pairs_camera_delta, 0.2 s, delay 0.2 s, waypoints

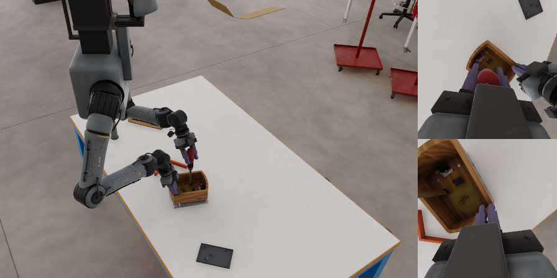R -163 247 1898, 25 76 60, -11 64 -76, 8. L -83 96 1898, 29 90 32, -75 42 -51, 39. Base. Camera 2277, 3 -77 -64

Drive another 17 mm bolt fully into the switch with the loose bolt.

R: position x=+0 y=+2 z=+2 rotation rx=+0.0 ry=+0.4 rz=+0.1 grip=+1 | L: position x=+2 y=+0 z=+0 rotation rx=-0.4 ry=+0.1 rz=-0.2 grip=-39
